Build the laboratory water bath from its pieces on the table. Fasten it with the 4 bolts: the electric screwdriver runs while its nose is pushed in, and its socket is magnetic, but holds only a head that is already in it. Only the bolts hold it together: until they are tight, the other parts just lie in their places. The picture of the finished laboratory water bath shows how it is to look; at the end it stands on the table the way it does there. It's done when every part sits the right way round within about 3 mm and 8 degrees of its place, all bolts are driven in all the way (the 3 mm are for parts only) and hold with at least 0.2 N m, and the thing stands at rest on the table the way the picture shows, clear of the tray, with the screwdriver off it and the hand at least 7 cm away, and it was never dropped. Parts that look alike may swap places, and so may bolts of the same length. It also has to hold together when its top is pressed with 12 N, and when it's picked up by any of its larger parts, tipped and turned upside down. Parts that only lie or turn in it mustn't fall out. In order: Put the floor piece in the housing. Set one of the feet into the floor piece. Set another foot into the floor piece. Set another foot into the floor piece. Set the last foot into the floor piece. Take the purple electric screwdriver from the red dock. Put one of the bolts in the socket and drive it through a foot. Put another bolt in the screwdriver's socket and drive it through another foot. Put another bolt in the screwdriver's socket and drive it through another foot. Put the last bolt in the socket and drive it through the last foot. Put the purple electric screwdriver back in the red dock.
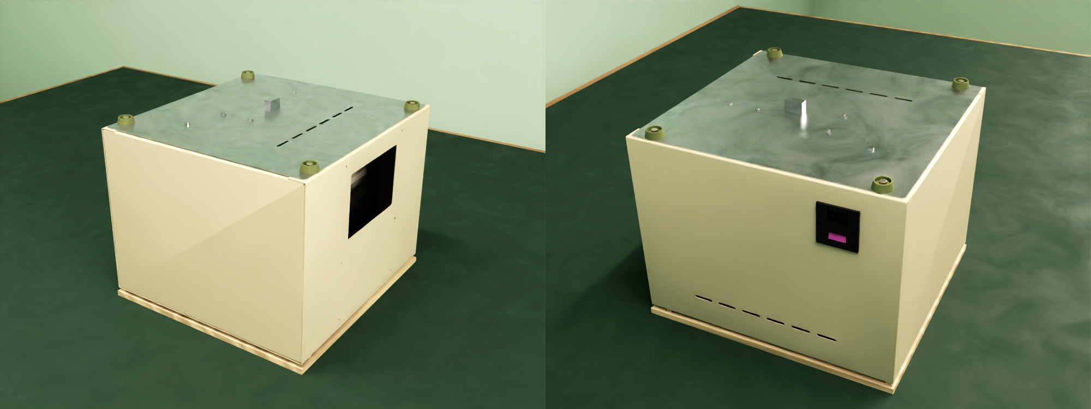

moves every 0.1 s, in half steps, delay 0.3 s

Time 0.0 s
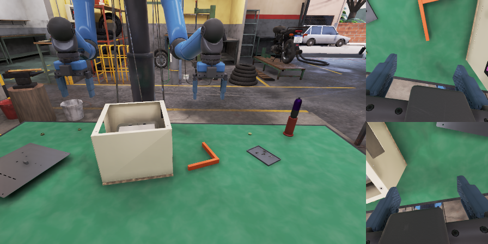C527 R401564421500600500400500500094e383530495 L527564420501600500400501499094e498526491

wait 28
B499498505
B498493517
B497488531
B496483543
B494479554
B494475562
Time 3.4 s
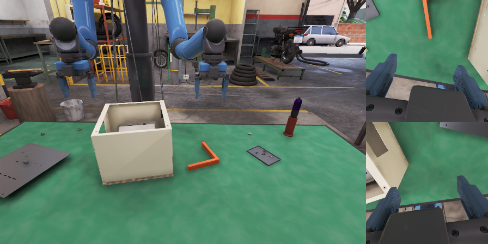C527 R404564420500600500400500496094e383530494 L530564424501600500400501496094e498526493

B494473568
B494472572
B493472572
B494473570
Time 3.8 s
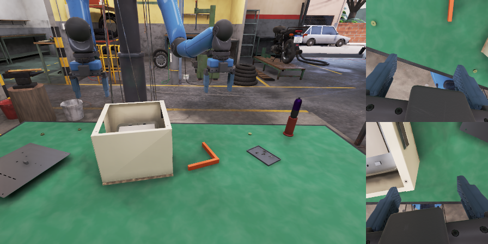C527 R417564421500600500402500479094e384530490 L541564446501600500402501478094e498526507

B494475564
B495479556
R500500500 B495483546
B497487534
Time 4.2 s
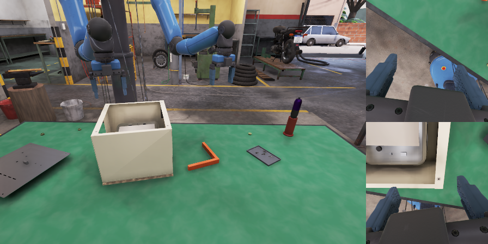C527 R435564424500600500410500456094e387530483 L549564479501600500410501456094e492526530

B498492520
hold
hold
hold
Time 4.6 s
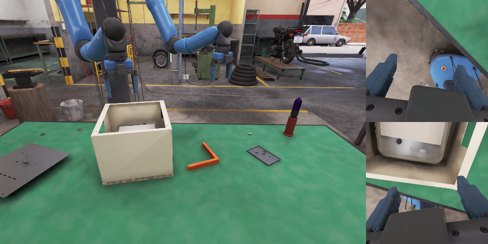C527 R443564427500600500416500446094e389530480 L550564494501600500416501446094e488526538

hold
hold
hold
hold
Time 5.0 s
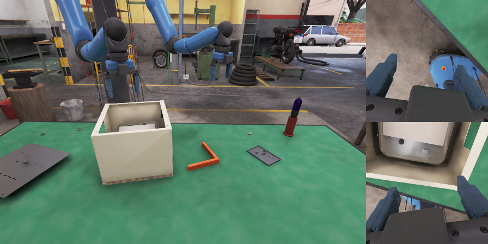C527 R444564427500600500416500446094e389530480 L551564494501600500416501446094e488526539

hold
hold
hold
hold
hold
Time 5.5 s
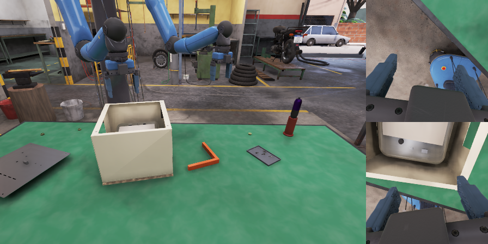C527 R443564427500600500416500446094e389530480 L551564494501600500416501446094e488526539

hold
hold
hold
hold
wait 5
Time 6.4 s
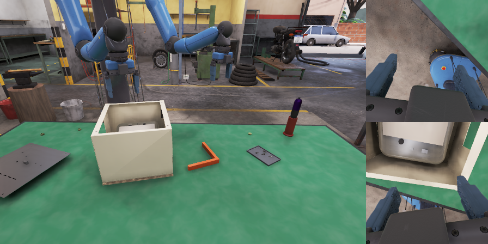C527 R443564427500600500416500446094e389530480 L551564494501600500416501446094e488526539

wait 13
R500500500500500500460 L500500500500500500460
R491500495498498499460 L491498495498502499460
R480502490498496499460 L478496491496504498460
R460506482497492496460 L458492481492508498500
R438508473497486496463 L439490469488510496460
R422512465498482499500 L422490463487514495460
R414514461500480500500 L414488456486516497460
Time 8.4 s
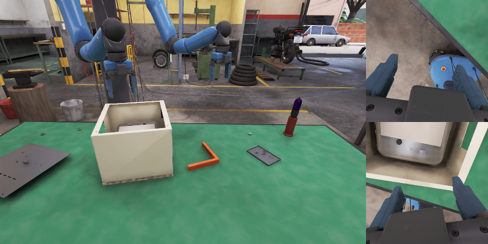C527 R441564426500600500416500445073e387530480 L549564493502600499415501447084e487527539

R414516463500478500500 L411488455484516496460
R414518465499476502500 L410490456484516496500
R414522465501476503500 L411490459484516496500
R414522463499478502500 L412488457483516498500
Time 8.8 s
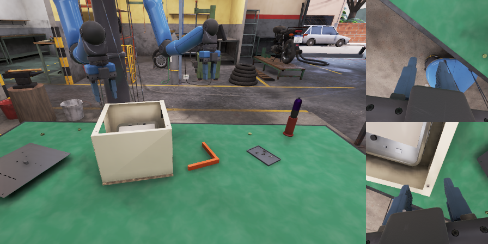C527 R425567419502600499424501435054e379533481 L533561485504599489410499456027e477532542

R414524461499478502500 L413488456483516498500
R416526462500478500500 L413488456484516496500
R419526461498480499500 L412488457482516495500
R418526463498482499500 L410486461482516495500
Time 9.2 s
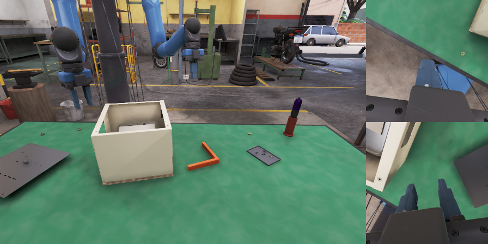C527 R406571411502600499437501422036e373534481 L513559475505597476405497468000e466535546

R416526462497482501500 L412486462484516496500
R417526460497484501500 L414486458484518496500
R417528460498484499500 L412488457483518498500
R420528459500486500500 L410486456483516498500
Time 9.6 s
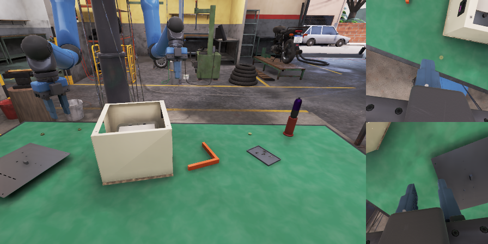C527 R388577402503600500450501413036e367534479 L493556466505593463402497480000e459537551

R422526463499488502500 L414486456484514496500
R428522465497488501500 L424488459484514496500
R446516475498492499500 L443492471487512498500
R467508485500496500500 L463494484494508499500
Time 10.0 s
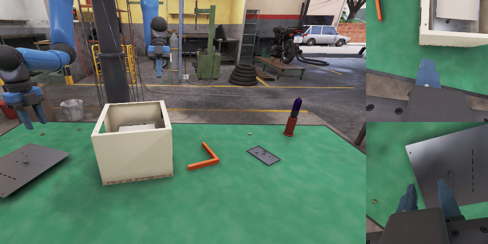C527 R367584393504600500462501407036e361531472 L470552455502587450400499495000e454538553

R484502492499498502500 L483496494
hold
L500500500
hold
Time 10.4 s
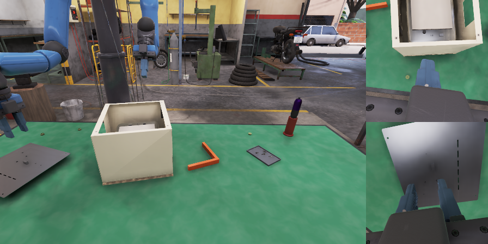C527 R357588388505600500467501405036e359530468 L459551449500583444400501502000e453538553

hold
L500500500498500499500
hold
hold
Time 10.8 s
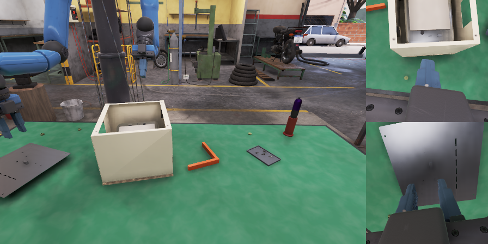C527 R356588388504600499468500405036e358529468 L459551449499583444400500502000e453538553

hold
hold
hold
hold
hold
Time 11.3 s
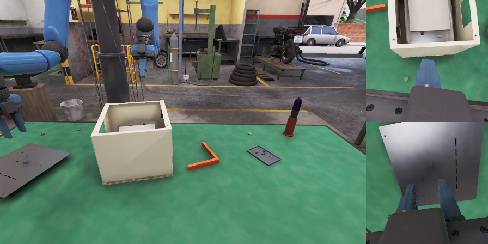C527 R356588388504600499468500405036e358529468 L459551449499582443400501502000e453538553

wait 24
R500502500500500500494
R498512499
R496526498
R496550495500502500504
R495572493500502500515
R496580491497502501500
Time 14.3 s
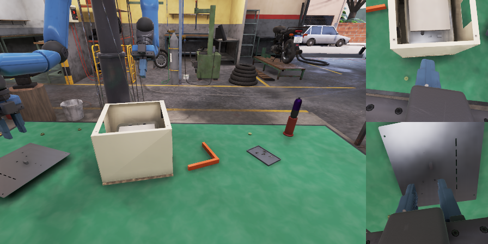C527 R356590387504600499468501405036e358529468 L459551449499582443400501502000e453538553

R496578494497502501500
R499564497500502500489
R502548496
R502536496497500501500
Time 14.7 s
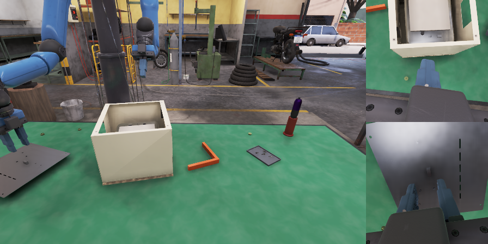C527 R355606386504600499466501406045e358527463 L459551449499582443400501502000e453538553

R503526499
R501516498
R500510500
hold
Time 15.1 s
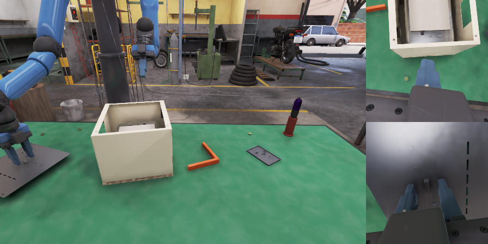C527 R355616385504600499466500406030e358524458 L459551449499582443400501502000e453538553

hold
R500498500500500500470
hold
hold
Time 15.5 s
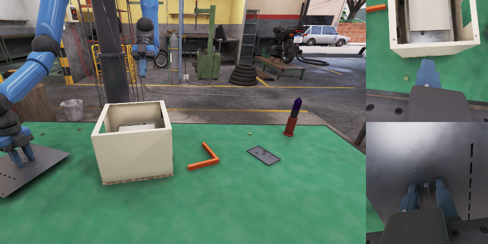C527 R355618385504600499466500406030e358523457 L459551449499582443400501502000e453538553

R500500500
hold
hold
hold
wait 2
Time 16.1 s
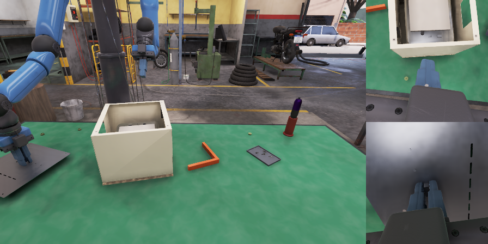C527 R355618385504600499466500406008e358523457 L459551449499582443400501502000e453538553

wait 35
R500494500
R499486502
R502470501
R504450500500502500500
R514432503500506500500
R525428508500510500500
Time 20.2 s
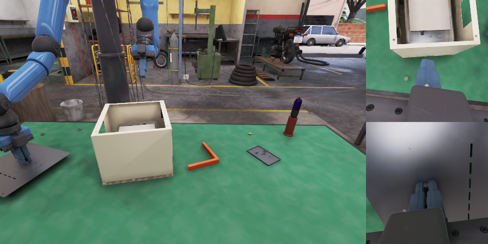C527 R355617385504600499466500406008e358525460 L459551449499583444400501502000e453538553

R536428509500514500500
R542430510500516500500
R546430510500518500500
R553428511502520501500
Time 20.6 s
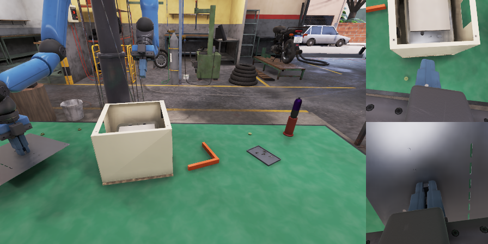C527 R358605386503600499461500408008e359528465 L459551449499583444400501502000e453538553

R555428510502520501500
R556430508500520500500
R559434508500522500500
R562436507500524500500
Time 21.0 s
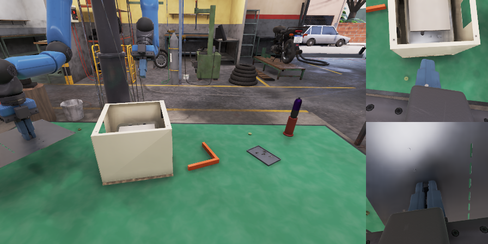C527 R368590388503600499449500414008e363530469 L459551449499583444400501502000e453538553

R566440507500524500500
R571446507501522498500
R574452509503522499500
R576458510502524501500
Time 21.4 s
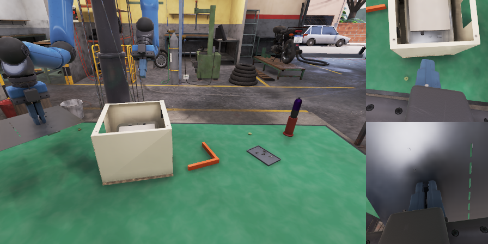C527 R381576390502600499435500424008e367530469 L459551449499583444400501502000e453538553

R579464509500524500500
R581470508500522500500
R583476509500520500500
R580482510500520500500
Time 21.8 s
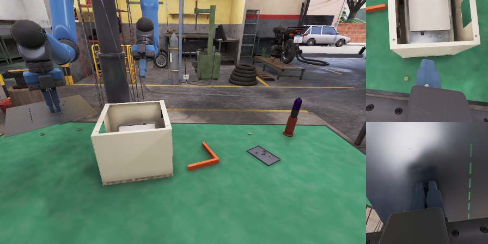C527 R400565392501600499420500440008e376527465 L459551449499583444400501502000e453538553

R581488512500518500500
R584492511500518500500
R587496510501518498500
R589496510501516498500
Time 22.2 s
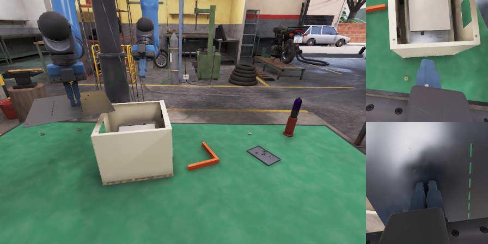C527 R416561394500600500412500452008e382524463 L459551449499583444400501502000e453538553

R588496511500514500500
R585498514500514500500
R580502514500514500500
R578506515500512500500
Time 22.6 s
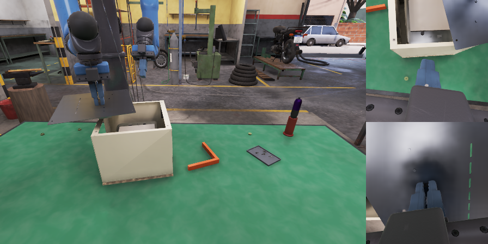C527 R438561396500600500406500466008e394518460 L459551449499583444400501502000e453538553

R570510513500510500500
R554512509499508497500
R535514507499506497500 L499498502
R514518503500502500500
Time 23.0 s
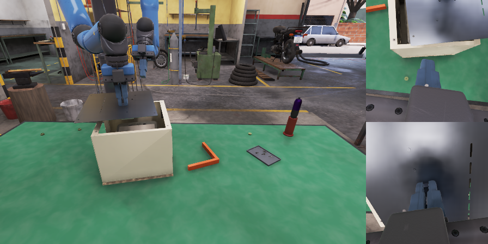C527 R454563398499600501403499475008e402512459 L459551449499583444400501502000e453538553

R503518499
R498516499
R498514499
R499510502
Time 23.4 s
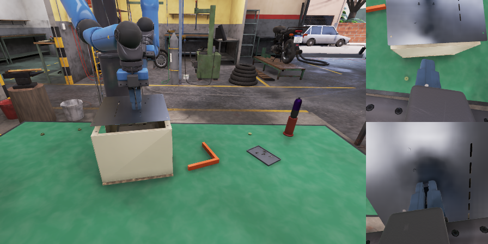C527 R462567400500600500402500480008e407508458 L459551449499583443400501502000e453538553

hold
hold
R500496500
hold
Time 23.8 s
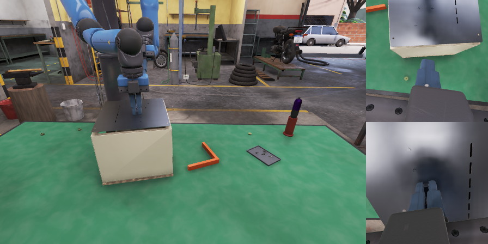C527 R462571399500600501402500479008e408508457 L459551449499583444400501502000e453538553

hold
hold
hold
hold
hold
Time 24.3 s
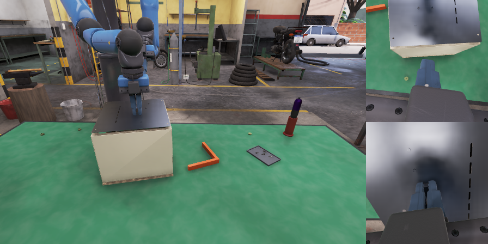C527 R462572399500600500402500479008e408507457 L459551449499583444400501502000e453538553

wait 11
R499498502
R499500502
R499504502
R500504500
R500502500
hold
R499498502
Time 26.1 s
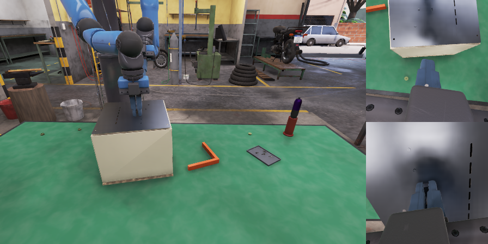C527 R462573399500600501402500479008e408507457 L459551449499583444400501502000e453538553

hold
R499498502
hold
hold
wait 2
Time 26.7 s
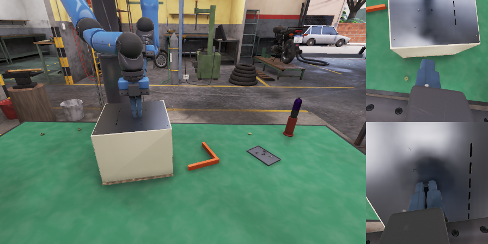C527 R462574399500600500402500479008e408507457 L459551449499582443400501502000e453538553

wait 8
R499500502500500500522
hold
hold
hold
hold
R500500500
hold
hold
hold
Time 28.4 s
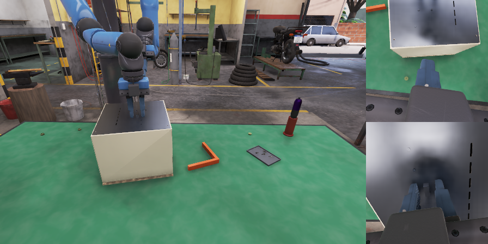C527 R462574399500600500402500479030e408507457 L459551449499582443400501502000e453538553

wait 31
L501502503502500501534
R499498502 L504514505504500500500
R499496502 L508528506509500500500
R500492500 L512550511516498499500
R501490498 L517570515522498500500
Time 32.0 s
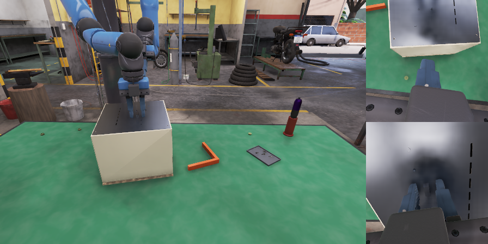C527 R462574399500600500402500479030e408507457 L459551449499583444400501502000e453538553

R501486498 L521584520527498500500
R500484500 L527592523529496501500
R500484500 L528596523530496499500
R500482500 L528594525530498499500
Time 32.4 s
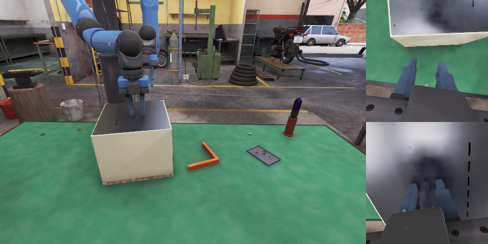C527 R462571399500600500402500479030e408507457 L463567453500591459400500501034e454537552

R500482500 L528590525530498499500
R500486500 L527586523530496499500
R500488500 L521578520527496500500
R500490500 L517566515522498500500
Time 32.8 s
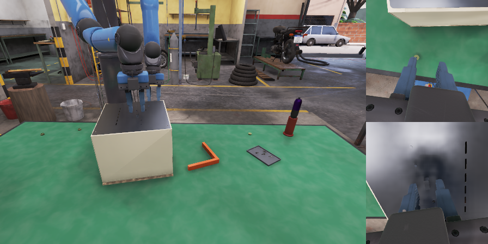C527 R462568399500600500402500479030e408508457 L469588458501598481400500499034e455537547

L511544510516498499500
R500496500 L505524507509500500500
L500510504
R499498502 L499502502
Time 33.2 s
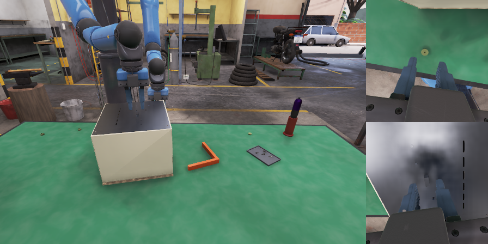C527 R462566399500600500402500479030e408508457 L473603461501600498400501497034e457535540

hold
hold
hold
hold
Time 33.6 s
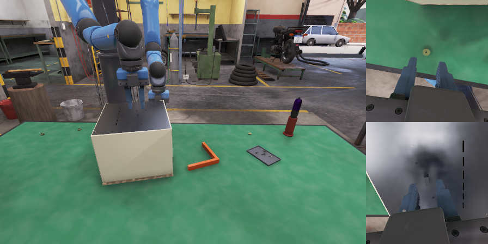C527 R462566399500600500402500479030e408507457 L473605462501600500400501497034e457534539

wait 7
L499500502500500500494
L499508502
L498518504
L499534506
L502550510
L502556510
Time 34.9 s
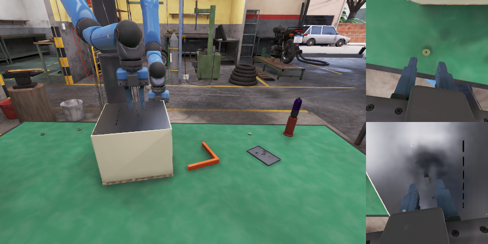C527 R462566399500600500402500479030e408508457 L473605462501600500400501497028e457535539

L501552507
L500540504
L499526502
L498514499
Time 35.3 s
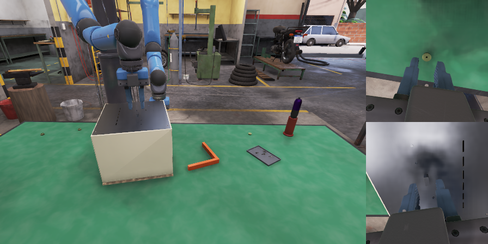C527 R462566399500600500402500479030e408508457 L473615463501600500400500497028e458534539

L499506497
L500502500
hold
hold
